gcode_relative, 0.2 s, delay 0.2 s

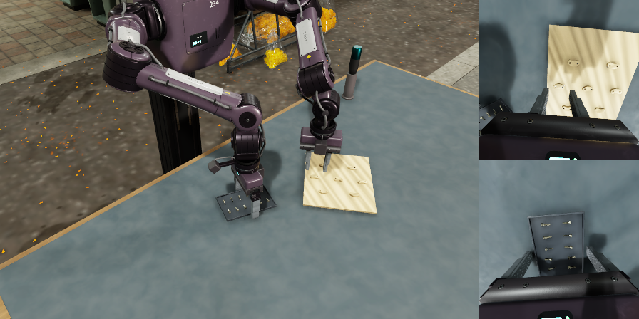R 535 -201 13, 0 0 -100, -94 35 0, 108. L 604 15 54, 0 0 -100, 79 61 0, 40. Base. Camera 1074 -717 772, -57 52 -64, 68 74 -1

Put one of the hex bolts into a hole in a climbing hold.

T1 G91 G1 X-0.6 Y0.1 Z7.2 A0.0 B0.0 C0.0 S110.0
